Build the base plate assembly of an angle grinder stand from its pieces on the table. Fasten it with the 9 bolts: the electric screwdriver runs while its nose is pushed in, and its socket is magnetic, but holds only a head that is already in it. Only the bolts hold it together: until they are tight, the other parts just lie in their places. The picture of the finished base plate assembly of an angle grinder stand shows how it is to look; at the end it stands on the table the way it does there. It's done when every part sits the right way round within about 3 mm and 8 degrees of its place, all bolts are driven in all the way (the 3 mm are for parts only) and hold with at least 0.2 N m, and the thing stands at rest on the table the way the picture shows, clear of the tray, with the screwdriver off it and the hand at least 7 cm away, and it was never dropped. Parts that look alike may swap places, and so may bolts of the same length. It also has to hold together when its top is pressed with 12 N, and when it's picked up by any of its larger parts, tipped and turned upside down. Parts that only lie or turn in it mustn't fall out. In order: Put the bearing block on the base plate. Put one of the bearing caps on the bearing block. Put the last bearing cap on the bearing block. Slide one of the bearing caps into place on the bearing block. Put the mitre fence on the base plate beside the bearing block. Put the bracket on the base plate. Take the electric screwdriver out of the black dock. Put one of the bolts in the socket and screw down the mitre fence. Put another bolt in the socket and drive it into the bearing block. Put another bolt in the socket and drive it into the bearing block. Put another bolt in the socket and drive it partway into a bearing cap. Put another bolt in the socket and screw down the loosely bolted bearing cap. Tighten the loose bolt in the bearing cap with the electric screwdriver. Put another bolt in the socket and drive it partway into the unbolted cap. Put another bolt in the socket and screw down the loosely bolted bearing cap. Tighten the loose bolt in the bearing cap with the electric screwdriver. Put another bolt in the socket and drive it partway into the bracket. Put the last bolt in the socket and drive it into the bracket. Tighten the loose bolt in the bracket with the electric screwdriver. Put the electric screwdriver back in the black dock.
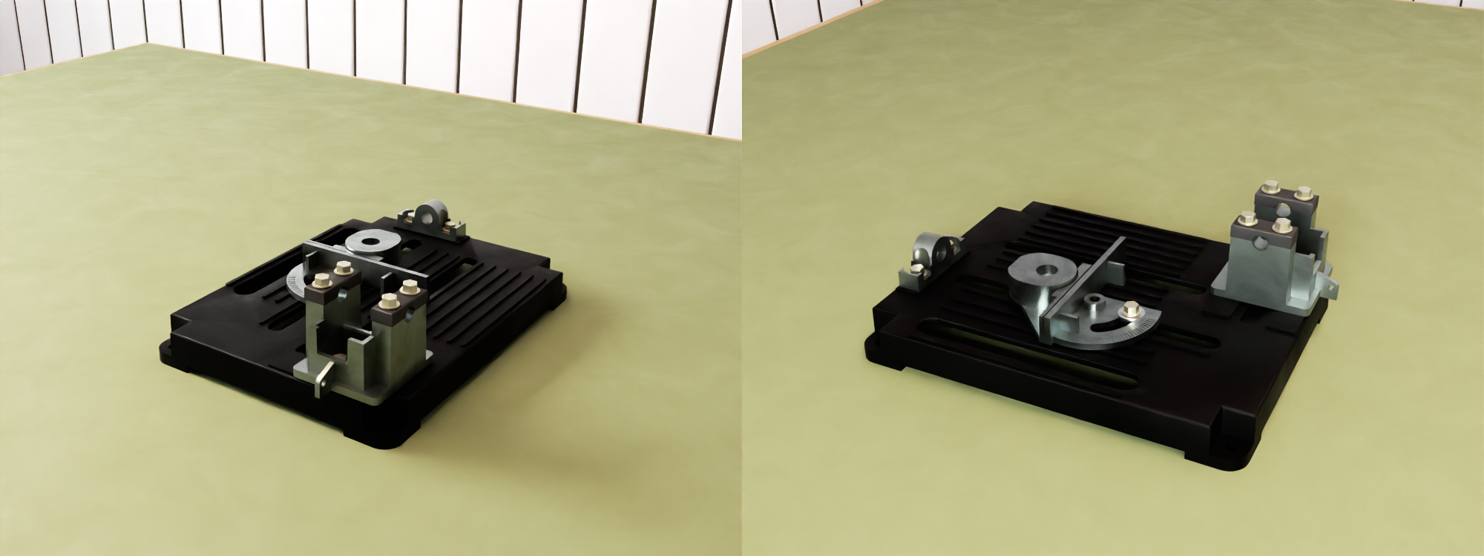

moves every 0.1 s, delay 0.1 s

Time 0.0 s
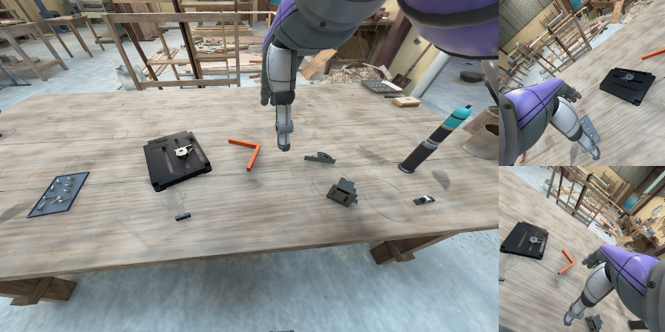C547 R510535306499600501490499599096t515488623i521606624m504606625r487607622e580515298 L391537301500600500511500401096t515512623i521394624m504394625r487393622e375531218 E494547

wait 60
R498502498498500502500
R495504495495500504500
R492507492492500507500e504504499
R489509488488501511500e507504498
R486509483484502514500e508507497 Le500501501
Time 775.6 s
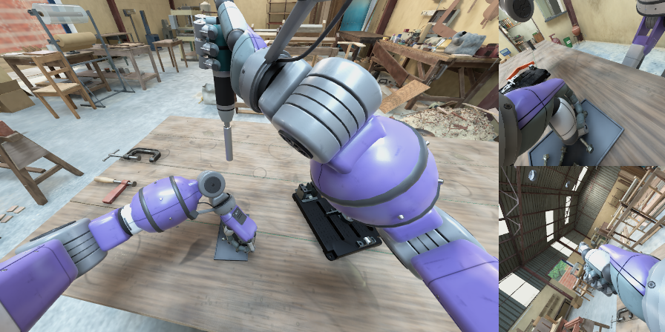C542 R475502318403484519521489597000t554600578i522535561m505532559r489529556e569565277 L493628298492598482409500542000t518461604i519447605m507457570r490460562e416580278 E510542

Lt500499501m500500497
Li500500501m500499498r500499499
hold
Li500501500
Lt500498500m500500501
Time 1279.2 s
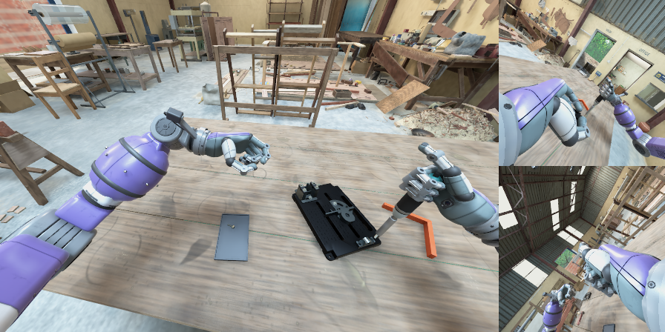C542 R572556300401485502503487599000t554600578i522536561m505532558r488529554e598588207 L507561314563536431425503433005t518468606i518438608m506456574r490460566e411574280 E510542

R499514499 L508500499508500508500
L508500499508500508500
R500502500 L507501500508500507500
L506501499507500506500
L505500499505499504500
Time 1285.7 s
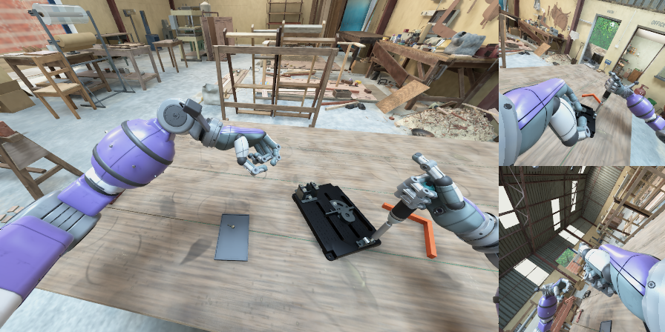C542 R571561299401485501502487599000t554600578i522536561m505532558r488529554e596590207 L512562314555558440425503434005t518468606i518438608m506456574r490460566e413568286 E510542

hold
hold
hold
hold
hold
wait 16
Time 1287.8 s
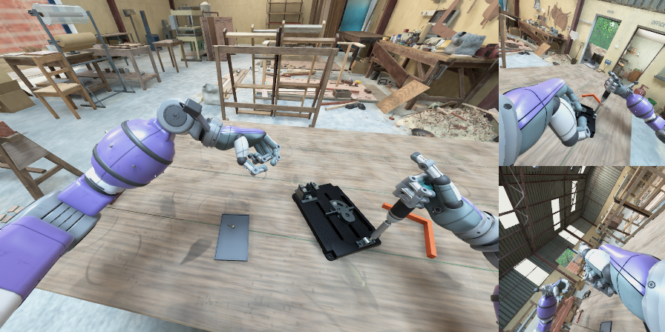C542 R571561300401485501503487599000t554600578i522536561m505532558r488529554e596590207 L512562314555558440425503434005t518468606i518438608m506456574r490460566e413568286 E510542

hold
hold
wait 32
R500500499
R500501499
R500502499
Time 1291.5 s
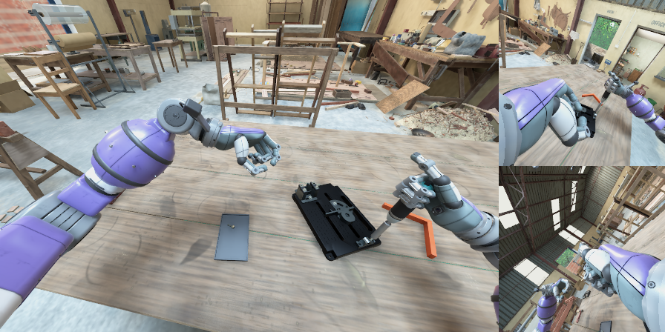C542 R571561299401485501503487599000t554600578i522536561m505532558r488529554e596590207 L512562314555558440425503434005t518468606i518438608m506456574r490460566e413568286 E510542

R500503500
R500503500
R500503500
R500503500
R500503500
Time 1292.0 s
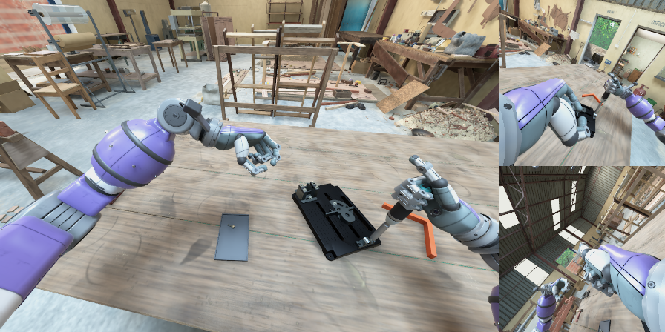C542 R571563299401485501503487599000t554600578i522536561m505532558r488529554e595591207 L512562314555558440425503434005t518468606i518438608m506456574r490460566e413568286 E510542

R500503500
R500503500
R500503500
R499502499
R499501499
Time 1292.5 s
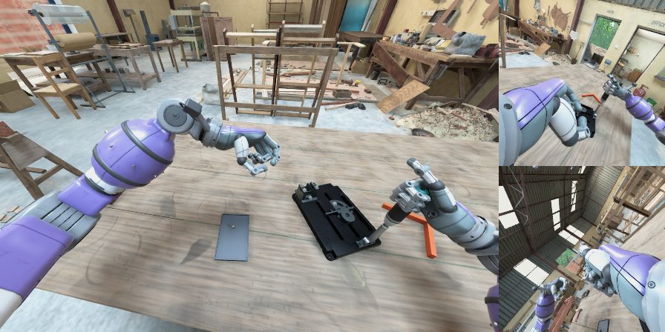C542 R571565299401485501503487599000t554600578i522536561m505532558r488529554e594591207 L512562314555558440425503434005t518468606i518438608m506456574r490460566e413568286 E510542

hold
R500500500
R500500500
R500501500
hold
hold
R500501500
hold
hold
R500500500
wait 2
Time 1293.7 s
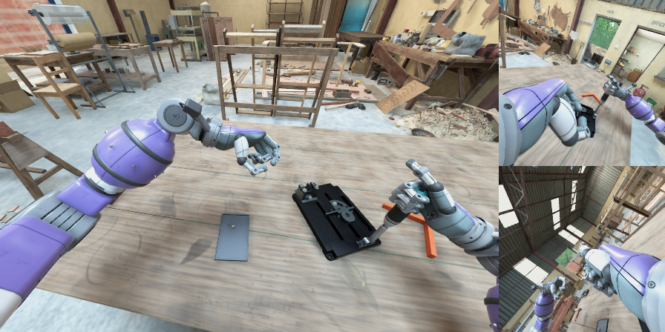C542 R571565299401486501502487599000t554600578i522536561m505532558r488529554e594591207 L512562314555558440425503434005t518468606i518438608m506456574r490460566e413568286 E510542

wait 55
R500499500
R501497501
hold
hold
R499500500
R499501499
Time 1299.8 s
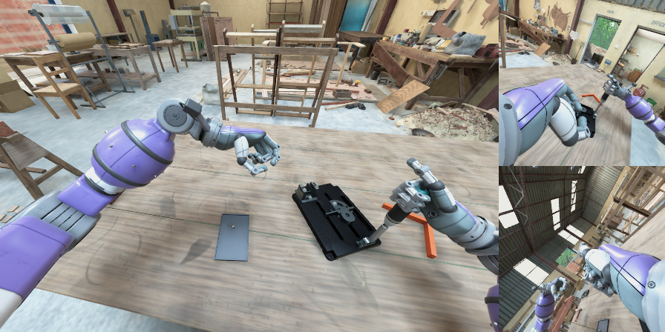C542 R571565299401486501502487599000t554600578i522536561m505532558r488529554e594591207 L512562314555558440425503434005t518468606i518438608m506456574r490460566e413568286 E510542

hold
R500500500
R500500500
R500501500
hold
hold
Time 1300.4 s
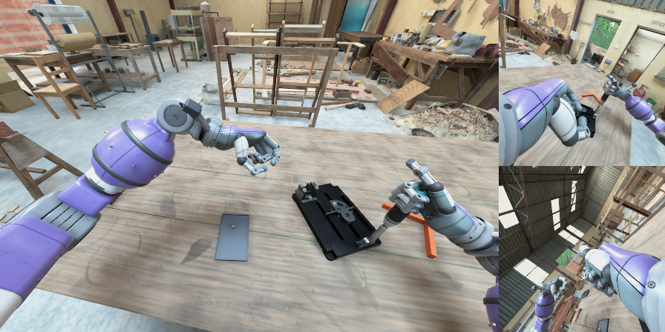C542 R571565299401485501503487599000t554600578i522536561m505532558r488529554e594592207 L512562314555558440425503434005t518468606i518438608m506456574r490460566e413568286 E510542

R500501500
hold
hold
R500500500
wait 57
R501501500
R501503500
hold
R500504500
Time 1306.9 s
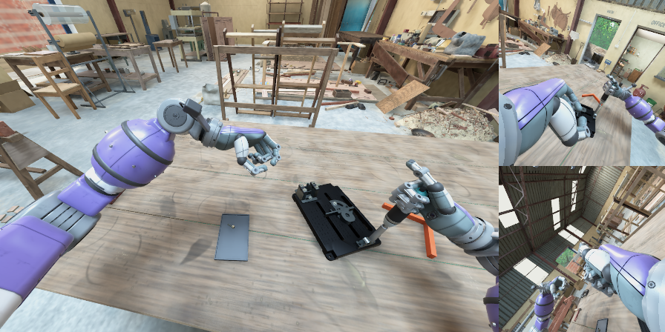C542 R572566299401486501502487599000t554600578i522536561m505532558r489529554e594591207 L512562314555558440425503434005t518468606i518438608m506456574r490460566e413568286 E510542

R500504500
R500504500
R500504500
R500504500
hold
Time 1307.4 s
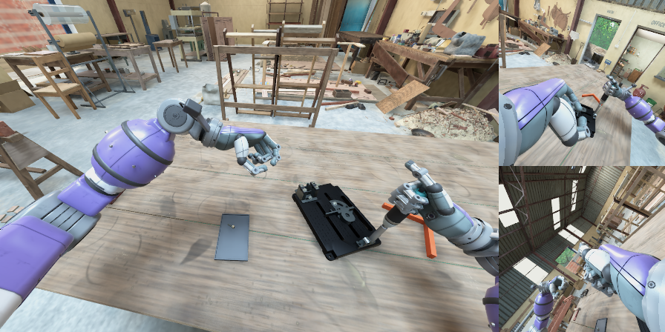C542 R571566299401487500502486599000t554600578i522536561m505532558r489529554e594592207 L512562314555558440425503434005t518468606i518438608m506456574r490460566e413568286 E510542

R500504500
hold
R501504501
R501504501
hold
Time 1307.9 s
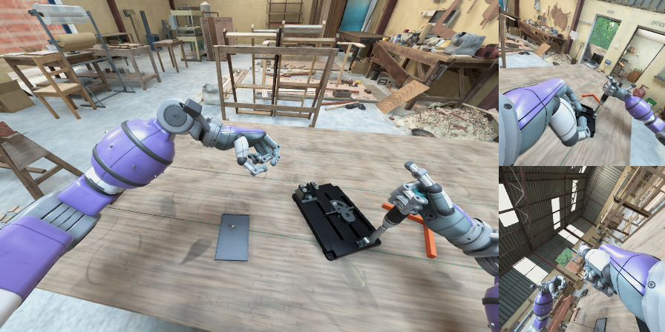C542 R571567299401487500502486599000t554600578i522536561m505532558r489529554e594592207 L512562314555558440425503434005t518468606i518438608m506456574r490460566e413568286 E510542

hold
hold
hold
hold
hold
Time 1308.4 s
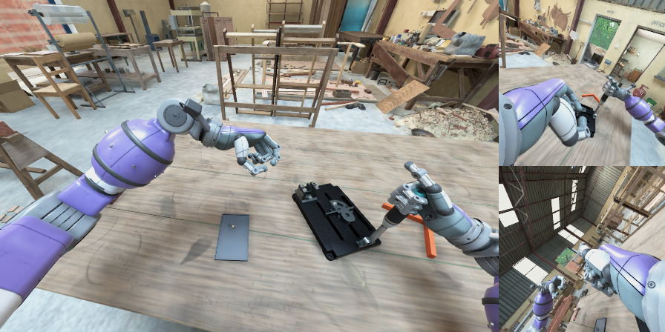C542 R571567299401487501502487599000t554600578i522536561m505532558r489529554e594592207 L512562314555558440425503434005t518468606i518438608m506456574r490460566e413568286 E510542

hold
hold
hold
hold
hold
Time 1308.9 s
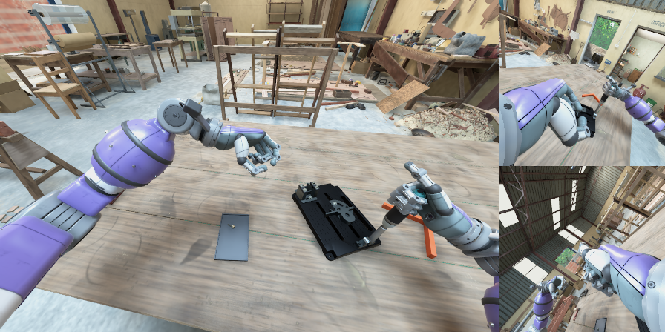C542 R571567299401487501502487599000t554600578i522536561m505532558r489529554e594592207 L512562314555558440425503434005t518468606i518438608m506456574r490460566e413568286 E510542

hold
hold
hold
hold
hold
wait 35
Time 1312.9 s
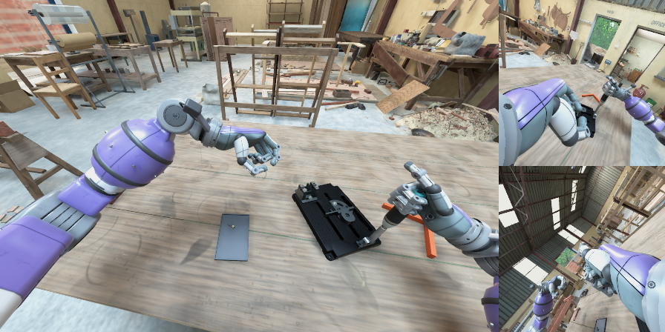C542 R571567299401487501502487599000t554600578i522536561m505532558r489529554e594592207 L512562314555558440425503434005t518468606i518438608m506456574r490460566e413568286 E510542

hold
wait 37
R500501500 L499501500i500501500
R500498500500500500500 L496506501502498503500t500497499i500503499m500500499r500500499
R501494500 L492514502505496507500t501494498i501505498m500500497r500500497
R501489500 L485523502508495510500t501491496i502508496
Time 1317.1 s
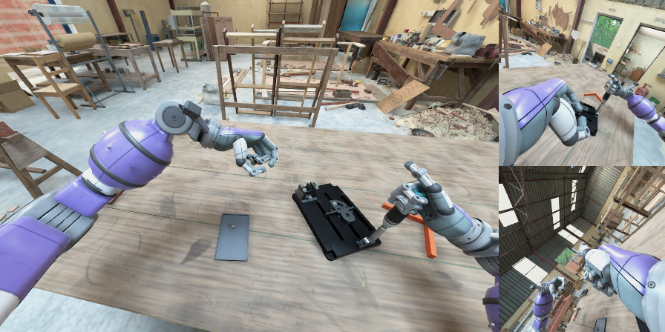C542 R571567299401487501502487599000t554600578i522536561m505532558r488529554e594592207 L511564314555561442426502432003t518466606i518440607m507456573r490460565e412568286 E510542

R500484500501500499500 L477531502510493513500t501491496i502508496m500500497r500500497
R499480500 L472536501510492514500t499504502i499497502m500500502r500500503
R500475502499500499500 L471539501510492514500m500500504
R498466506495498498500 L472542502510493514500
R495459511492496496500 L473544503510493514500
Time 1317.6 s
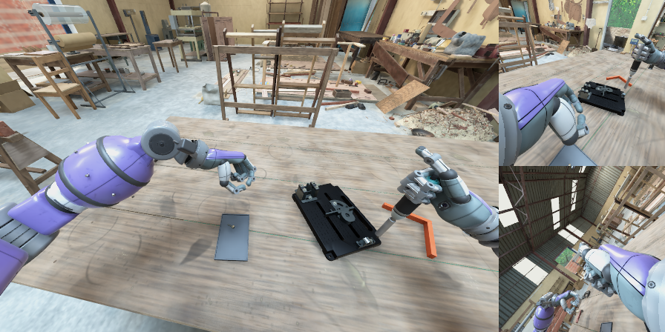C542 R572556300401487501502488599000t554600578i522536561m505532558r488529554e597589208 L497584316544582462436499423000t517464606i518442607m507456574r490460566e401566278 E510542

R491454515490496495500 L474544503509493513500
R487450518489497494500 L475546502509493512500
R481451519490498494500 L478547501509494512500
R476454519491500494500 L481546501509494512500
R471457520493501494500 L484541501507494510500
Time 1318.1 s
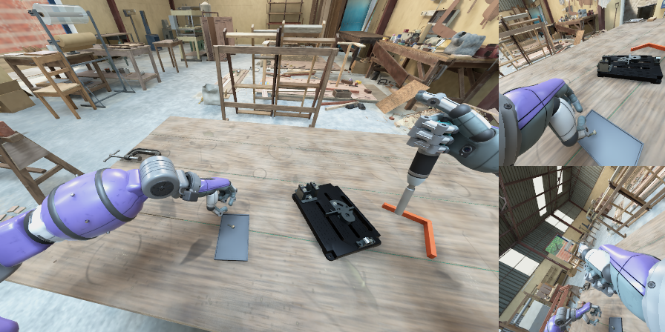C542 R564532309400496495495506600000t554600578i522536561m505532558r488529554e612571220 L484609318527595481447498416002t517466606i518441608m507456575r490459566e393567268 E510542

R467461519495502494500 L488533501506495508500
R462463519497504494500 L493526500
R458465517498505495500 L497519500502499502500
R455470514500505497500 L499510500
R452474511502506498500
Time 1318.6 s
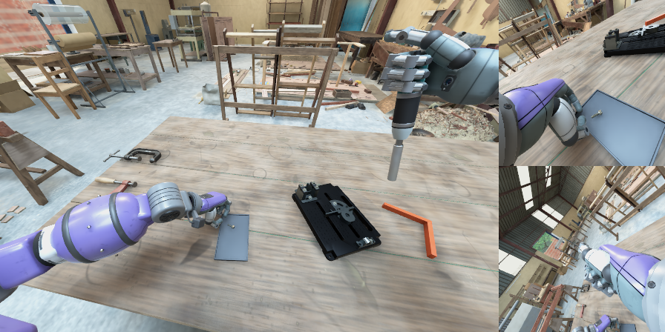C542 R545512319400505500501513599000t554600578i522536561m505532558r488529554e615555237 L479624319518598490452500413002t517466606i518441608m507456575r490459566e394572263 E510542

R449478509504506498500
R448481508505506499500
R447485505506506501500
R447488502506506502500
R446490498507506503500
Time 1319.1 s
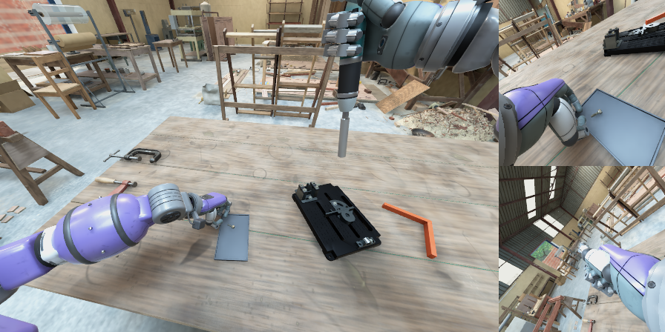C542 R518502324401504511511505599000t554600578i522536560m505532558r488529554e608548254 L479624319518598490452500412002t517466606i518441608m507456575r490459566e394572262 E510542

R446493495508505504500
R446498493508504505500
R446501491508503506500
R447503488509503507500e447529523
R453504487508502506500
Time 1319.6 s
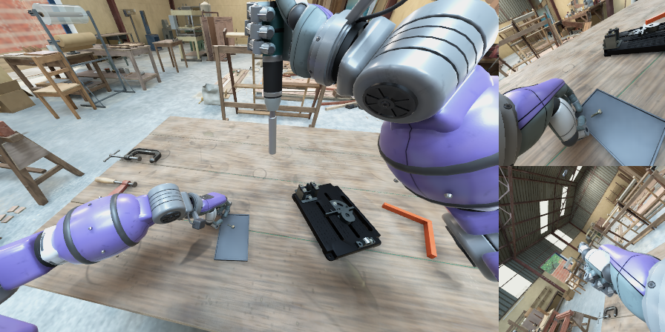C542 R489500321402492517518492598000t554600578i522536560m505532558r488529554e588555272 L479624319518598490452500412002t517466606i518441608m507456575r490459566e394572262 E510542

R464503488506501505500
R474503491505501503500
R487502495
hold
R500499500500500500500
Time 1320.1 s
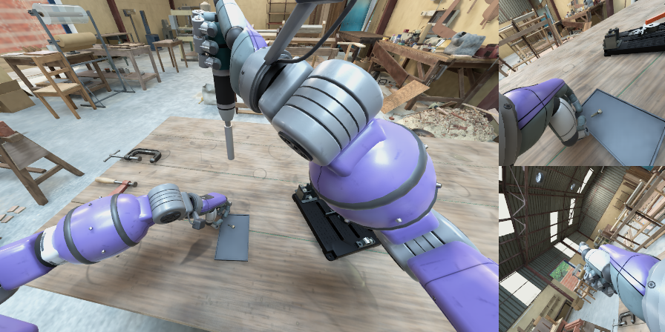C542 R475501316403484518521484597000t554600578i522536560m505532558r488529554e569566277 L479624319518598490452500412002t517466606i518441608m507456575r490459566e394572262 E510542

R500499500
hold
hold
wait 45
L500500499
L505502497500499500500
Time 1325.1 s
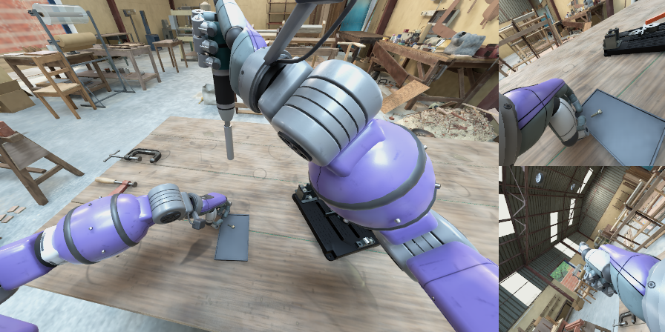C542 R475501316403484518521485597000t554600578i522536560m505532558r488529554e568567277 L479624319518598490452500412002t517466606i518441608m507456575r490459566e394572262 E510542

L511503494500497500500
L514504492500496500500e508510502
L512505493500497500500
L507507497
L503508498
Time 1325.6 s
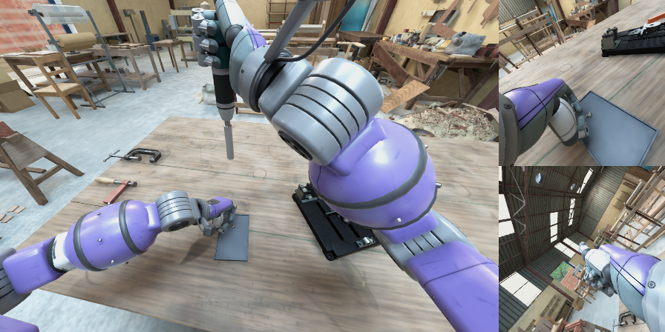C542 R475501316403484518521485597000t554600578i522536560m505532558r488529554e568566277 L484626316519598491456500410002t517466606i518441608m507456575r490459566e397576263 E510542

L500506499
L500502500
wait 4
L500500500
L500501500
L501502499
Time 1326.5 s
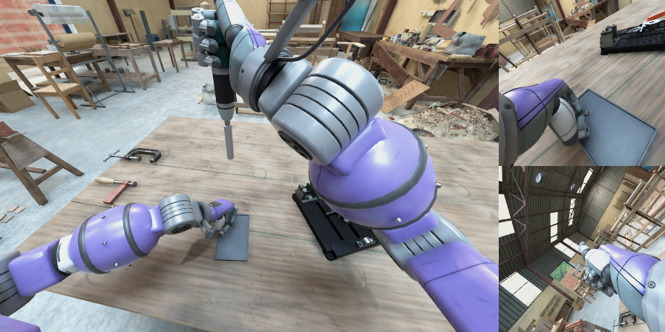C542 R475501316403484518521485597000t554600578i522536560m505532558r488529554e568566277 L484628316519598491456500410002t517466606i518441608m507456575r490459566e398577262 E510542

L501502499
L500502500
L500502500
L500502500
L500502500
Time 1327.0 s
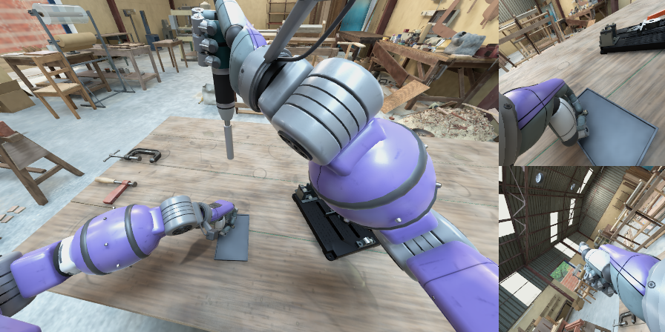C542 R475501316403484518521485597000t554600578i522536560m505532558r488529554e568566277 L485629315519598491456500410002t517466606i518441608m507456575r490459566e398577262 E510542

L500502500
hold
L500502500
L500503500
L500500500
Lt500500501
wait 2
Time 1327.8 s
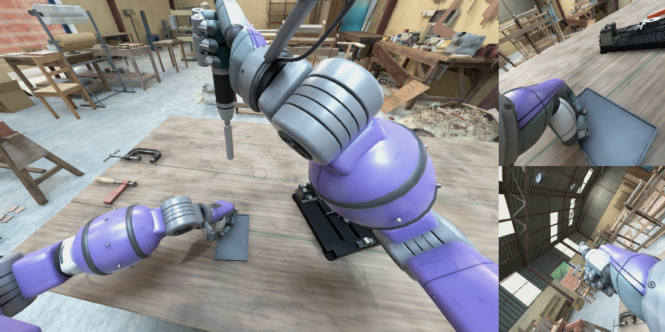C542 R475501316403484518521485597000t554600578i522536560m505532558r488529554e568566277 L485629316519598491456500410001t517465606i518441608m507456575r490459566e398578262 E510542

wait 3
Lt500498500i500501500
Lt500498499i500502499m500500499r500500499
Lt501496498i501504498m500500497r500500497
Lt501495497i501505497
Lt500498499i500502499m500500497r500500497
Lt500498499i500502499m500500497r500500497
Lt500498499i500503499m500500497r500500497
Lt500497499m500500497r500500497
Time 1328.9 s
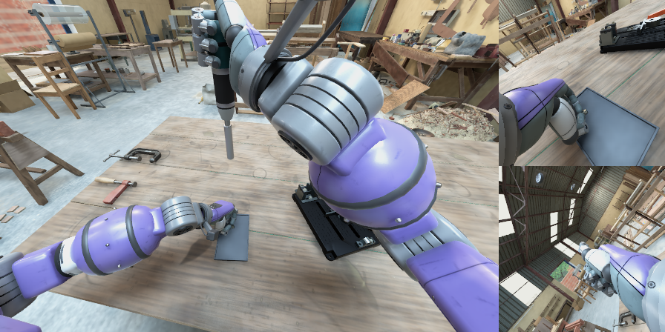C542 R475501316403484518521485597000t554600578i522536560m505532558r488529554e568566277 L485630316519598491456500410000t518461604i519445606m507456570r490459562e398578262 E510542

Lm500500497r500500497
Lt500496499i500504499m500500497
Li501504499m500500497r500499498
Lm500500497r500499498
Lt500496499i501505498m500499498
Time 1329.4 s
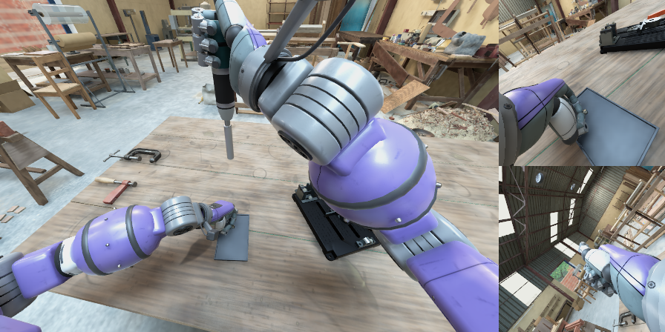C542 R475501316403484518521485597000t554600578i522536560m505532558r488529554e568566277 L485629316519598491456500410000t518460605i519445607m507456565r490459558e398578262 E510542

Lm500499498r500499499
hold
Lr499499499
Li501505497
hold
L500500500
L500498500
L500495499t500497499i500504498
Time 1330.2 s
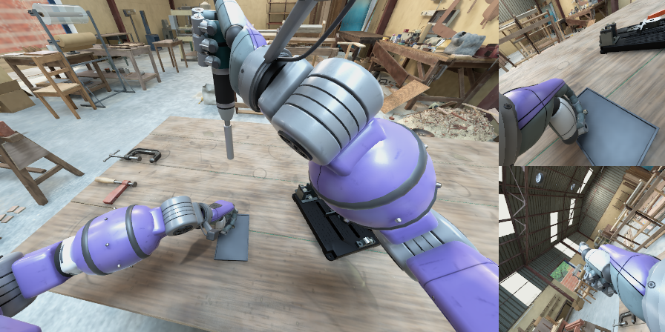C542 R475501316403484518521485597000t554600578i522536560m505532558r488529554e568566277 L485629316519598491456500410000t518460605i519445607m507455562r489457556e398578262 E510542

L500491499
L500488500
L500487500
L500488500
L500492500
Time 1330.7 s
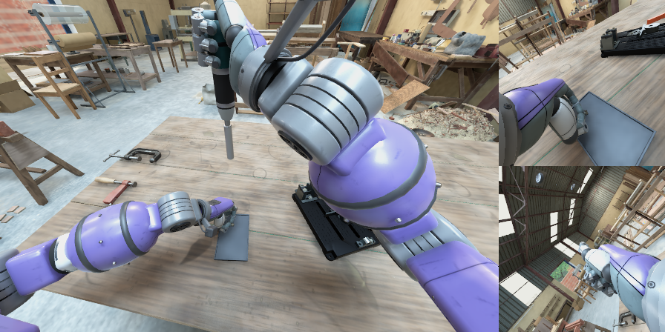C542 R475501316403484518521485597000t554600578i522536560m505532558r488529554e568566277 L485624315519598491456500410000t518460605i519446607m507455562r489457556e397576263 E510542

L500497500t501498499
Lm500500501
hold
Li501503498r500500501
hold
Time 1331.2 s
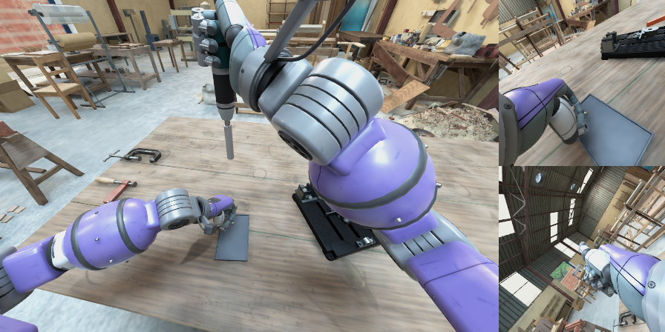C542 R475501316403484518521485597000t554600578i522536560m505532558r488529554e568566277 L485622315519598491456500410000t518461605i519446607m507455563r489457556e397576263 E510542

Lt500497499i501504498
hold
hold
hold
hold
hold
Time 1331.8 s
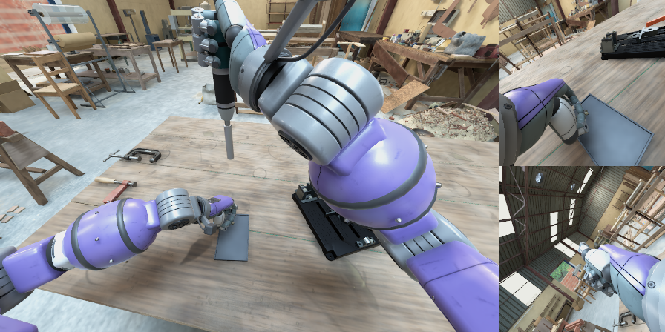C542 R475501316403484518521485597000t554600578i522536560m505532558r488529554e568566277 L485623315519598491456500410000t518461606i519446608m507455563r489457556e397576263 E510542

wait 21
Lt501497499
Li501504497
hold
hold
Li500504497
hold
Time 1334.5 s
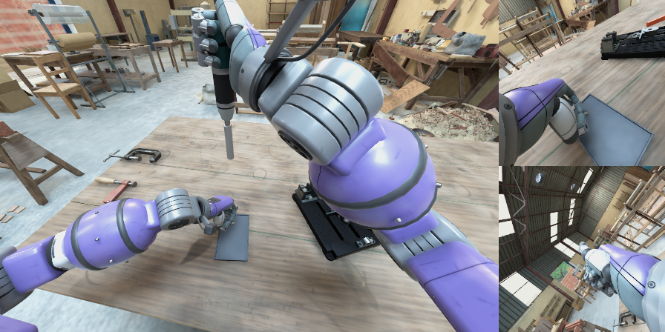C542 R475501316403484518521485597000t554600578i522536560m505532558r488529554e568566277 L485623315519598491456500410000t518461606i520446607m507455563r489457556e397576263 E510542

hold
hold
hold
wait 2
Lt500497499
hold
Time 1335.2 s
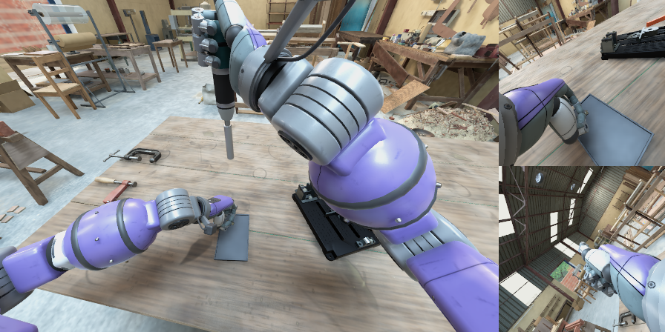C542 R475501316403484518521485597000t554600578i522536560m505532558r488529554e568566277 L485623315519598491456500410000t518461606i519446607m507455563r489457556e397576263 E510542

L501499500499499500500
L505495498496499497500
L510490496493500494500
L515486495489500490500
L517484494487500488500
